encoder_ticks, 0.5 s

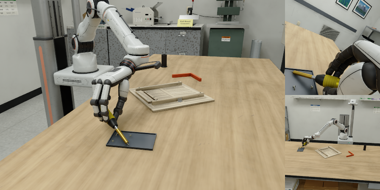R joints 41 48 72 -91 65 102, 530 -664 819, 0 -43 -90, -39 -83 39, 25, tips 21 43 176, 33 90 177, 9 89 177, -14 61 80, -31 59 72. Torso joints 380. Base. Camera 857 -1341 1167, -28 90 -34, 96 29 -1
2514,2600,2867,1009,2787,3210,25,21,43,176,33,90,177,9,89,177,-14,61,80,-31,59,72,380,0,0,2048

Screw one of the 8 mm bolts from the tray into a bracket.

2514,2639,2766,1060,2828,3059,11,23,66,169,32,80,175,9,78,172,-15,62,80,-30,59,73,380,0,0,2048
